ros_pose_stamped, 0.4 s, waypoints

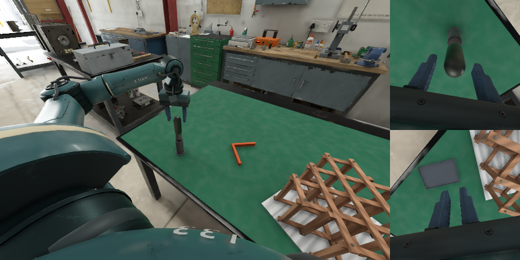R 399 -365 268, 0 0 -100, 51 86 0, 16. L 440 415 224, 0 1 -100, -50 87 0, 56. Base. Head 38 41. Camera 96 52 584, 60 46 -65, 61 -79 0
right_pose: {position: {x: 0.3985, y: -0.3655, z: 0.2680}, orientation: {x: -0.262, y: -0.965, z: -0.001, w: 0.003}}
right_gripper: {position: 0.0160}
left_pose: {position: {x: 0.4399, y: 0.4147, z: 0.2241}, orientation: {x: -0.256, y: 0.967, z: 0.002, w: 0.001}}
left_gripper: {position: 0.0562}
base: {forward: 0.0000, left: 0.0000, turn_left: 0.000}
head: {pan: 0.658, tilt: 0.712}

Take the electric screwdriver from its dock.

right_pose: {position: {x: 0.3986, y: -0.3654, z: 0.2680}, orientation: {x: -0.262, y: -0.965, z: -0.001, w: 0.003}}
left_pose: {position: {x: 0.4399, y: 0.4147, z: 0.1695}, orientation: {x: -0.256, y: 0.967, z: 0.002, w: 0.002}}
base: {forward: 0.0001, left: 0.0002, turn_left: 0.000}
